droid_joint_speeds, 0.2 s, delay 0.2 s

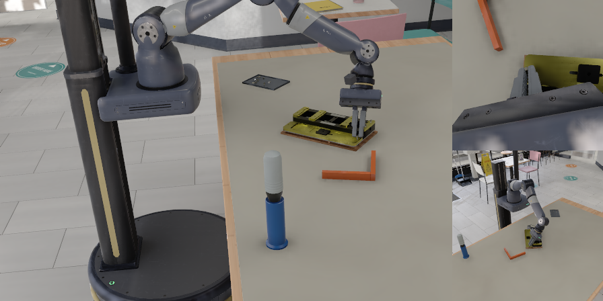R joints 18 76 45 -33 66 108, 610 -296 38, -18 -47 -87, -94 35 1, 6. Torso joints 513. Base. Camera 230 -1797 763, 1 90 -44, 100 -5 -8

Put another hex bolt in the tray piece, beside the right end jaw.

[0.01, 0.00, 0.00, -0.01, 0.00, -0.01, 0.82, 0.000, 0.000, 0.000, 0.00]
